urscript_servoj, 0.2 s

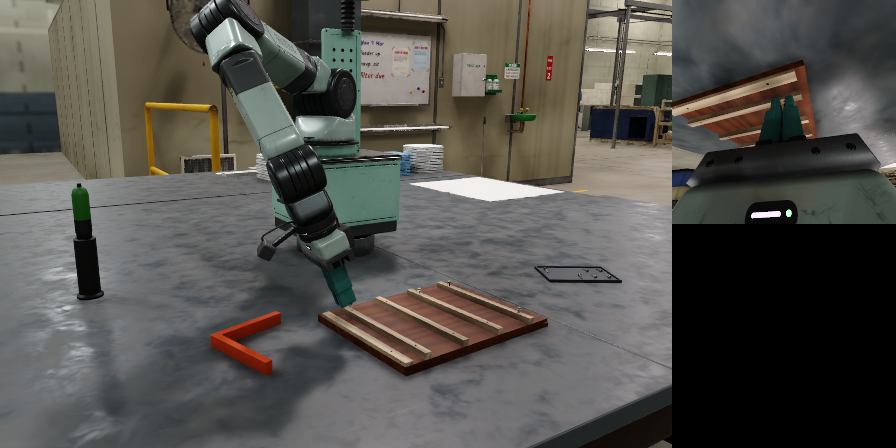R joints 62 68 40 97 -32 40 -98, 423 -225 51, 3 36 -93, -100 7 0, 6. Camera 1164 -663 371, -85 48 -22, 50 87 0
servoj([1.0751, 1.1872, 0.7017, 1.6919, -0.5498, 0.6898, -1.7120])
rq_move(239)

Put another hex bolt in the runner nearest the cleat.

servoj([1.0728, 1.1928, 0.6981, 1.6894, -0.5524, 0.6855, -1.7122])
rq_move(255)
